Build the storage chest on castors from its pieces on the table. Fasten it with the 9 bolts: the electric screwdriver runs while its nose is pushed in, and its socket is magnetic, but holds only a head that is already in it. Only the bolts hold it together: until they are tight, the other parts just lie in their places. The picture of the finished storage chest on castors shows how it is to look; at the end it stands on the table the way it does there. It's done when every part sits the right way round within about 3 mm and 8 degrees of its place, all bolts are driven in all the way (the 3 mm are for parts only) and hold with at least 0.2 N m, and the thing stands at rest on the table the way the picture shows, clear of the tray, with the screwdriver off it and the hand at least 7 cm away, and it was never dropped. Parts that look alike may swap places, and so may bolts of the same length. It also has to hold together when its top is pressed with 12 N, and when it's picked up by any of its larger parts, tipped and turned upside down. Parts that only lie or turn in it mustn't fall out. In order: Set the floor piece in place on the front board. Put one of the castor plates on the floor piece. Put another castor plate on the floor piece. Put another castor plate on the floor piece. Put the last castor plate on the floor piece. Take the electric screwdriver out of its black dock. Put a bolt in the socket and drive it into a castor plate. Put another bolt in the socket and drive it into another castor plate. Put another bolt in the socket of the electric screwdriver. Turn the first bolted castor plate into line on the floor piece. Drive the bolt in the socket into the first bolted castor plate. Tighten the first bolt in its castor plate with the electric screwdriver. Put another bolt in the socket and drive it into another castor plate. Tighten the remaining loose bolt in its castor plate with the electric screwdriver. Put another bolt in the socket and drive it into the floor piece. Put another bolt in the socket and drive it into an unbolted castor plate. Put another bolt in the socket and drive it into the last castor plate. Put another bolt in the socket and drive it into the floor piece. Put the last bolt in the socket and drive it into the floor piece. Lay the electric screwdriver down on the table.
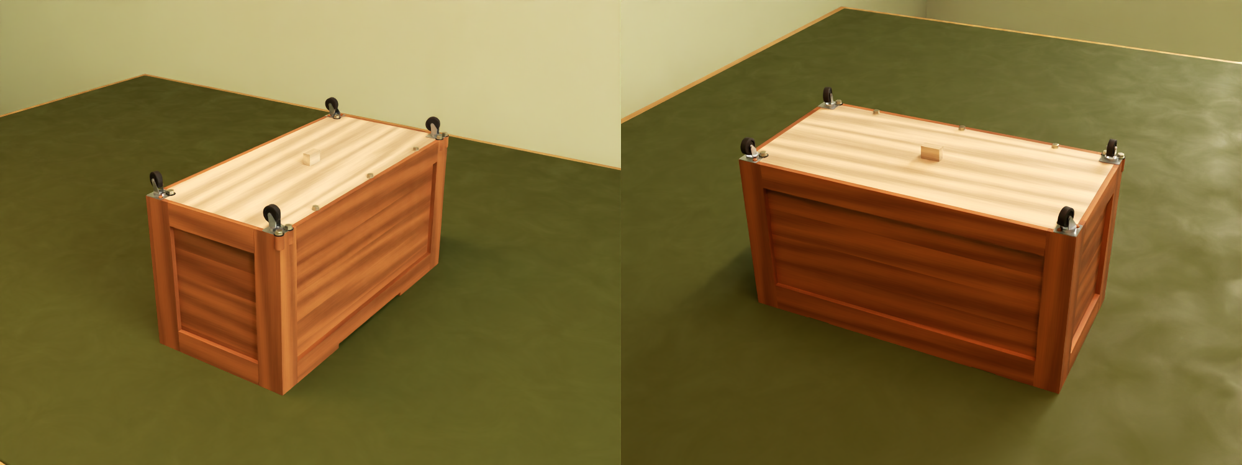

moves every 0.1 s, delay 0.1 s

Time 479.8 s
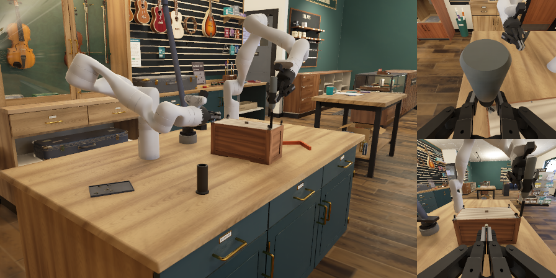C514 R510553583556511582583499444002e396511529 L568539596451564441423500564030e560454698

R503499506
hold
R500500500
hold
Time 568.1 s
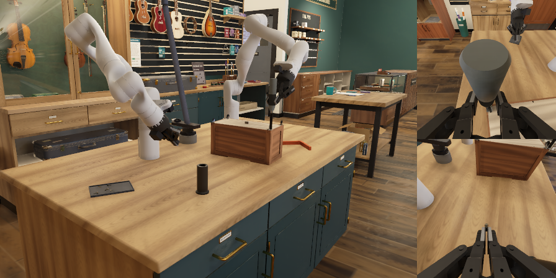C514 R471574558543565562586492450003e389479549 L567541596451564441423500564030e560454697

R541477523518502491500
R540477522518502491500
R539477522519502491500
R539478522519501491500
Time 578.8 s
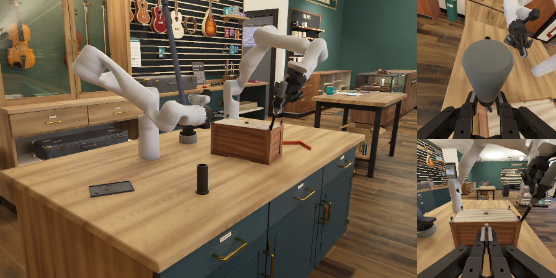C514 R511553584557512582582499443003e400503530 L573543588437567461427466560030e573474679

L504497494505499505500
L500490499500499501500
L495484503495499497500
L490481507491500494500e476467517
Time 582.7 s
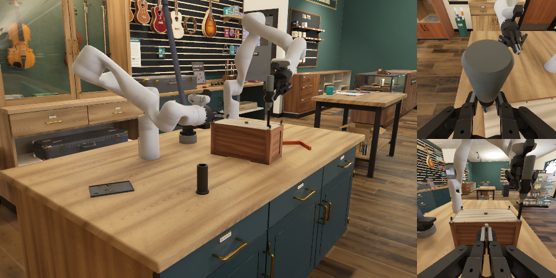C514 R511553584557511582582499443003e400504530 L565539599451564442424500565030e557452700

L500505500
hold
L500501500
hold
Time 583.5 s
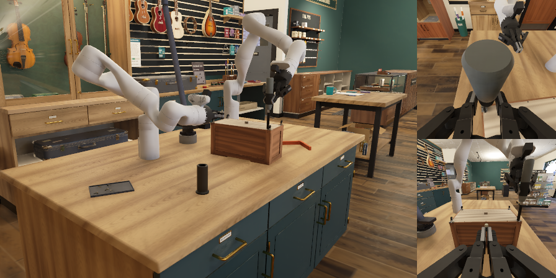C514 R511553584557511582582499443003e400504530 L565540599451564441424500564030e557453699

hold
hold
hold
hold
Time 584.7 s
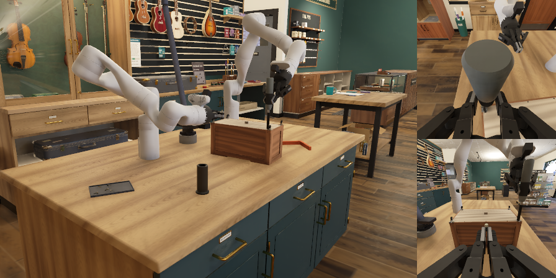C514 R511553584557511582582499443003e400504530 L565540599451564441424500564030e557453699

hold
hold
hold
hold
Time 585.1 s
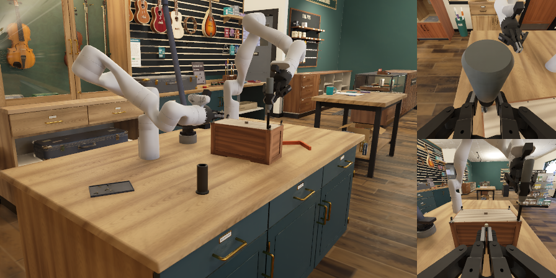C514 R511553584557511582582499443003e400504530 L565540599451564441424500564030e557453699

hold
hold
L500501499
L501501499
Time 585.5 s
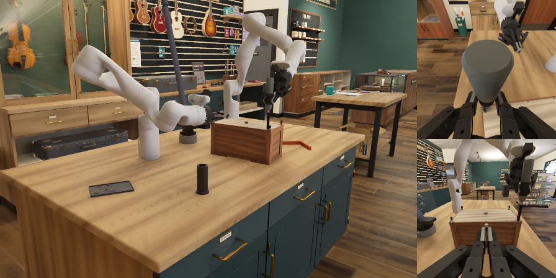C514 R511553584557511582582499443003e400504530 L565540599451564441424500564030e558453699

hold
L501501499
hold
hold
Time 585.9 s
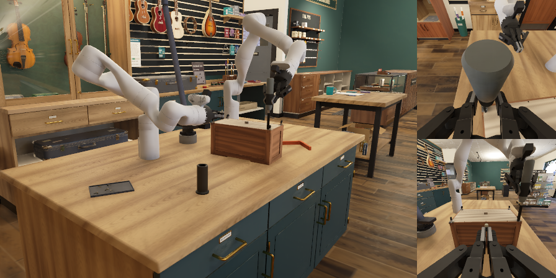C514 R511553584557511582582499443003e400504530 L565541598450564442424499565030e558453699

L500499500
hold
hold
hold
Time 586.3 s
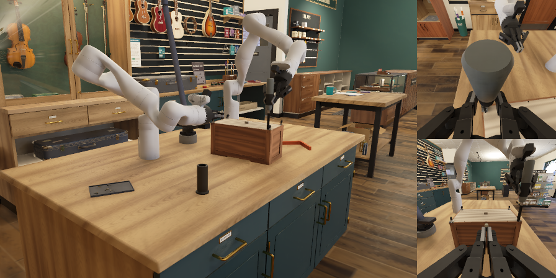C514 R511553584557511582582499443003e400504530 L565541598450564442424499564030e558453699

hold
hold
hold
hold
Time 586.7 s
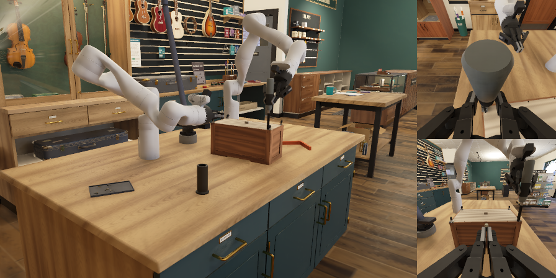C514 R511553584557511582582499443003e400504530 L565541598450564442424499564030e558453699

hold
hold
hold
hold
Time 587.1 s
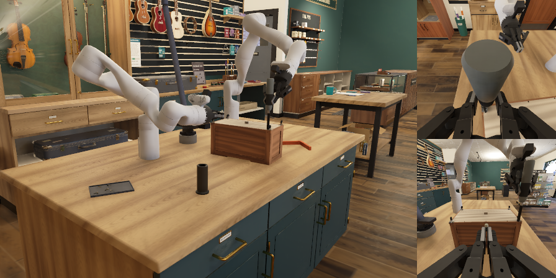C514 R511553584557511582582499443003e400504530 L565541598450564442424499564030e558453699

hold
hold
hold
hold
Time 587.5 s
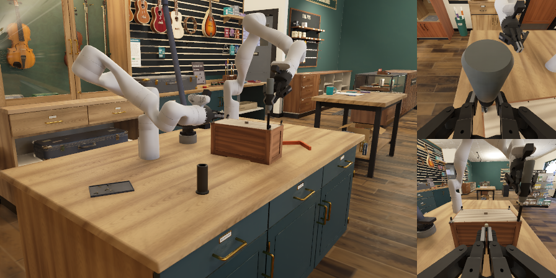C514 R511553584557511582582499443003e400504530 L565541598450564442424499564030e558453699

hold
hold
hold
hold
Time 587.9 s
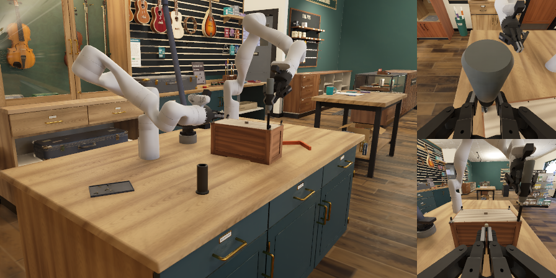C514 R511553584557511582582499443003e400504530 L565541598450564442424499564030e558453699

hold
L500500500
L500502501
L500503501
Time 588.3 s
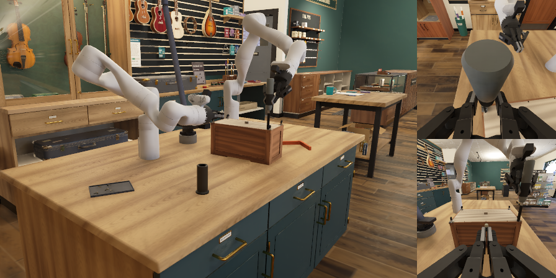C514 R511553584557511582582499443003e400504530 L565541598450564442424499564030e558453699

L500504501
L500504500500500500500
L500505500
hold
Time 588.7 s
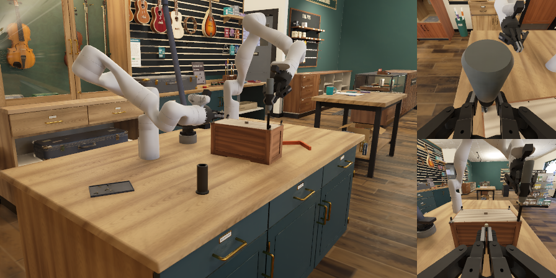C514 R511553584557511582582499443003e400504530 L565541599451564441424500564030e558453699

hold
L499504500
hold
hold
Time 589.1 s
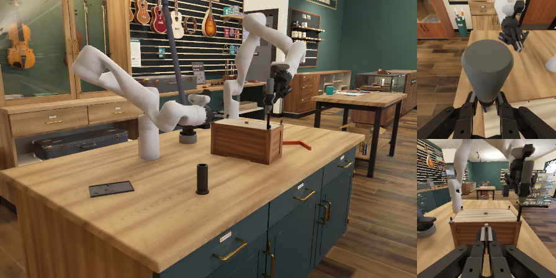C514 R511553584557511582582499443003e400504530 L565541599451564441423500564030e558453699

hold
hold
L500505499
L500505500
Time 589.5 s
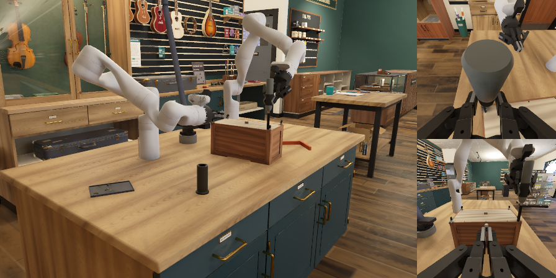C514 R511553584557511582582499443003e400504530 L565541599451564441423500564030e558453699

hold
L500505500
hold
hold
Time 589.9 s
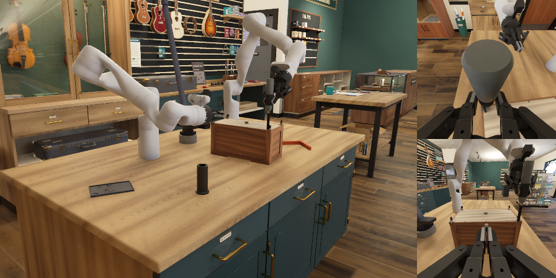C514 R511553584557511582582499443003e400504530 L565541599451564441424500564030e558453699

L500506499
hold
L499506499
hold
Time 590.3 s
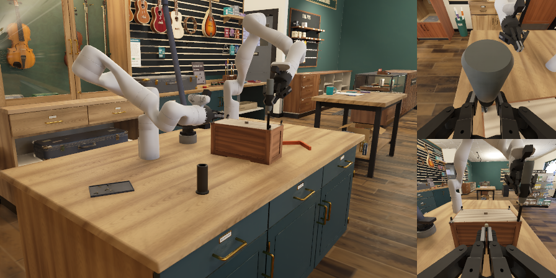C514 R511553584557511582582499443003e400504530 L565542599450564441424500564030e558453699

hold
hold
hold
L500506500
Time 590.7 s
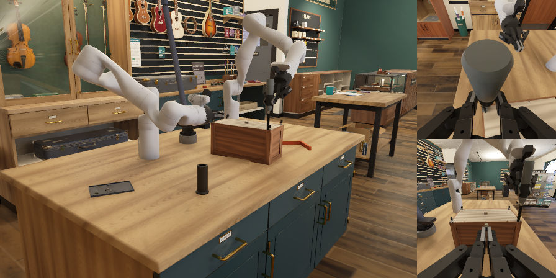C514 R511553584557511582582499443003e400504530 L565542599451564442424500564030e558453699

hold
hold
hold
hold
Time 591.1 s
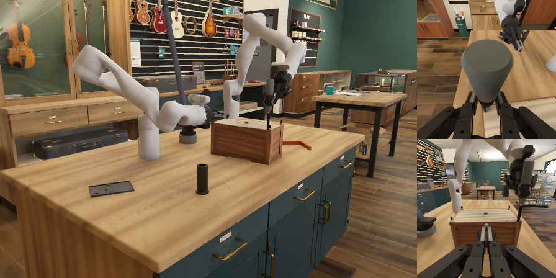C514 R511553584557511582582499443003e400504530 L565542599451564441423500564030e558453699

hold
hold
L500506500
L499504500
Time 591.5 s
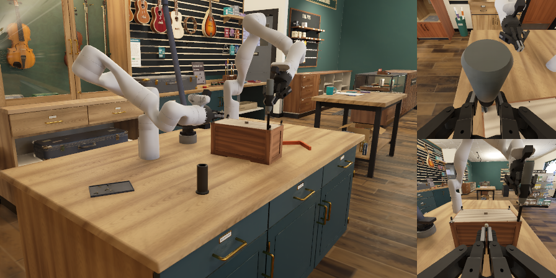C514 R511553584557511582582499443003e400504530 L565542599451564441423500564030e558453699

L499504500
L499503500
L499501500
L499501500
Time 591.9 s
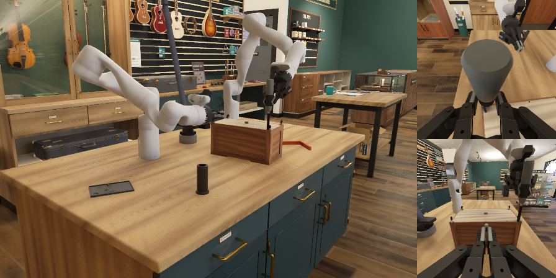C514 R511553584557511582582499443003e400504530 L565542599451564441423500564030e558453699

hold
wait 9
L499502500500500500500
hold
hold
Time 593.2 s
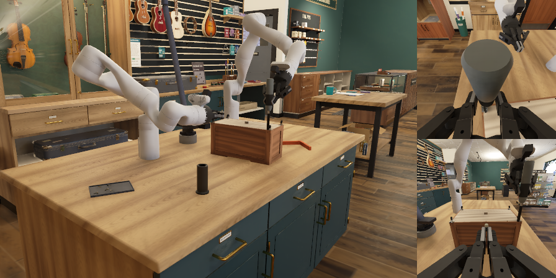C514 R511553584557511582582499443003e400504530 L565541599451564441423500564030e558453699

hold
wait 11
L498502501499500499500
L495502502498500495500
L491501503496500491500
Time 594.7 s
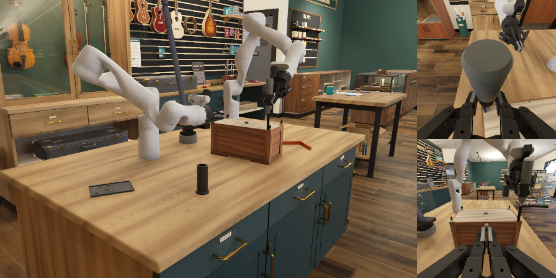C514 R511553584557511582582499443003e400504530 L564541599453564440423504564030e556451701

L488501504495501487500
L487502506494501486500
L486502506494500485500
L486503506494500485500
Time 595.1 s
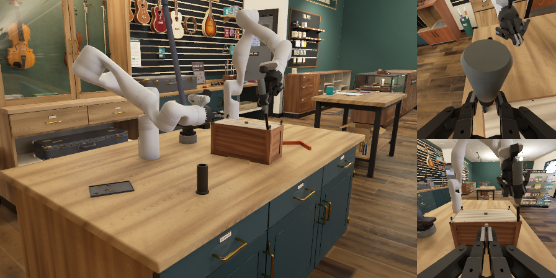C514 R511553584557511582582499443003e400504530 L558542602466567434426524563030e548445710

L486503505494501486500
L490499503496501489500
L496492501
L499481499
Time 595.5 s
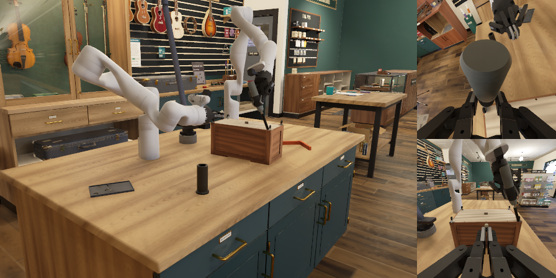C514 R511553584557511582582499443003e400504530 L553542603477567430431539561030e543442717

L497469498500500501500
L488464495501499503500e486496511
L476465490502498507500e480498504
L465473485504497510500e477501495
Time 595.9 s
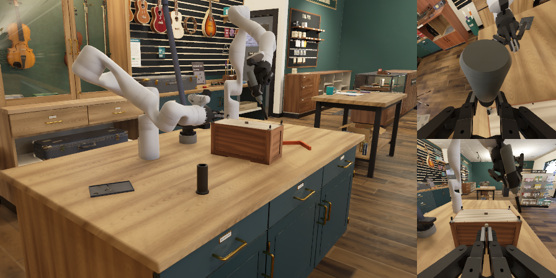C514 R511553584556511582582499443003e400504530 L549529601474567431428535560030e538441721

L461475481504496511500
L462477481504496511500
L460479482503496512500
L458479483504497512500
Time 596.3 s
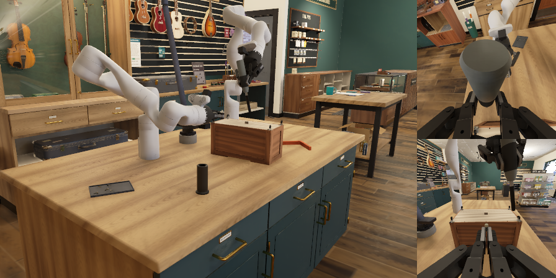C514 R511553584556511582582499443003e400504530 L533519594467567433420519557030e532441718

L459479485504497511500
L464478487503497510500e488503494
L470483489503497509500
L477491491503498507500
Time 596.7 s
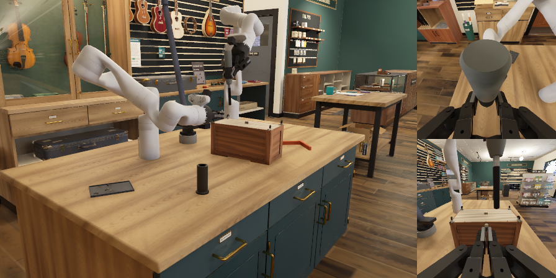C514 R511553584556511582582499443003e400504530 L517512588461566435416503554030e527443715

L487498494501499504500
L495504498
L499505500
L501502500
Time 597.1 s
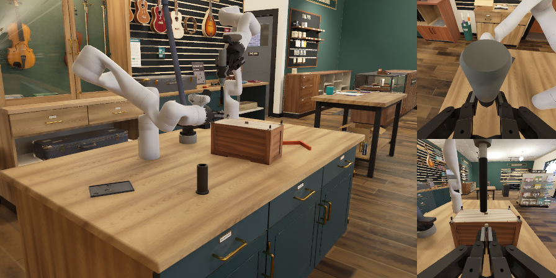C514 R511553584557511582582499443003e400504530 L514513587459565436415500553030e526443713

hold
hold
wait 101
L500502499
L501507498
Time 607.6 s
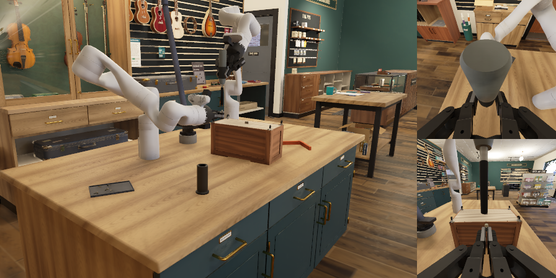C514 R511553584557511582582499443003e400504530 L514513586459565436415500553030e526443713

L501512497
L501512497
L500507498500500501500
L499503499
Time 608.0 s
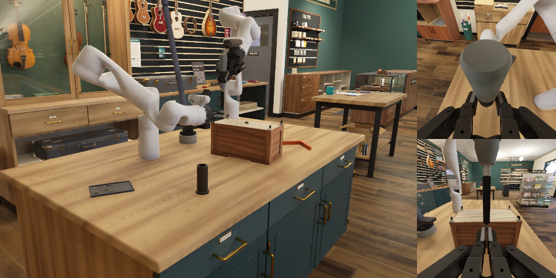C514 R511553584557511582582499443003e400504530 L514517585459565436415499553030e527444711

L500502500
hold
R500499500
hold
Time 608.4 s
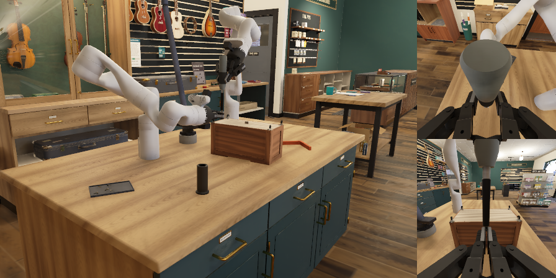C514 R511553584557512582582499443003e400504530 L514518585459564436415499553030e527444711

hold
R500501500500500500494
hold
R500500500
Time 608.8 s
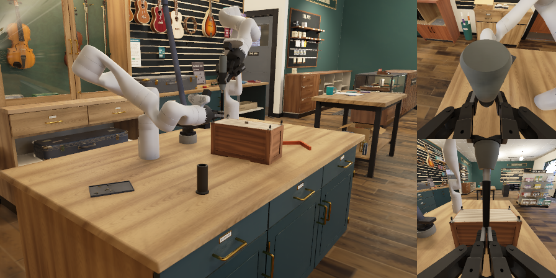C514 R511553584556511582582499443002e400504530 L514518585459565436415499553030e527444711

hold
hold
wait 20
L500498500
L500495500
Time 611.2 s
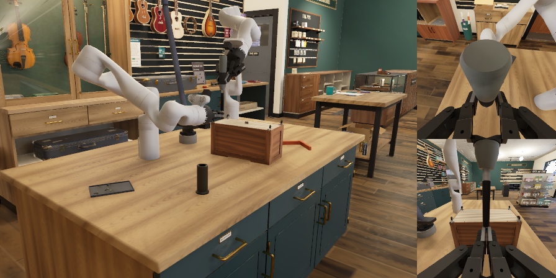C514 R511553584556511582582499443002e400503530 L514518585459565436415499553030e527444711

L500492501
L500488502
L499488502
L499489502
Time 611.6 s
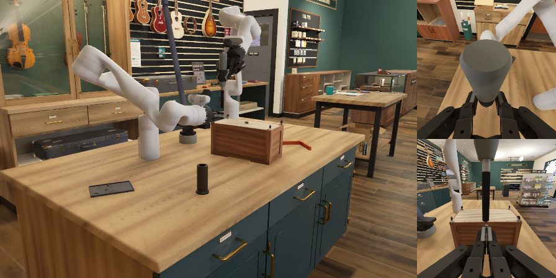C514 R511553584556511582582499443002e400503530 L514514586459565436415499553030e527444712

L500494502
hold
hold
hold
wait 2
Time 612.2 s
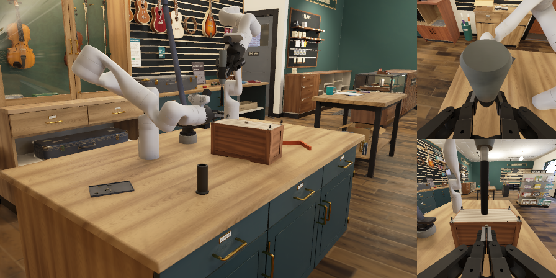C514 R511553584556511582582499443002e400503530 L514513586459565436415499553030e527444713

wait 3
R500500500501500499500
R499500500503500498500
R499500500506500496500
R499501500508500495500
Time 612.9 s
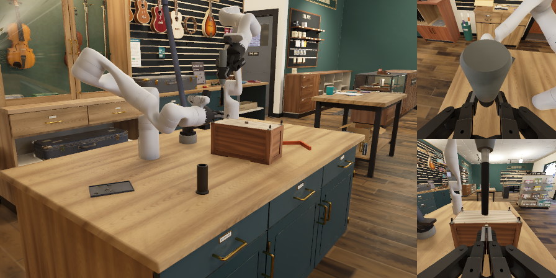C514 R511553584557506582582499443002e399508529 L514513586459565436415499553030e527444713

R499501501508500495500
R499500501506500496500
R500500501503500497500
R500500500
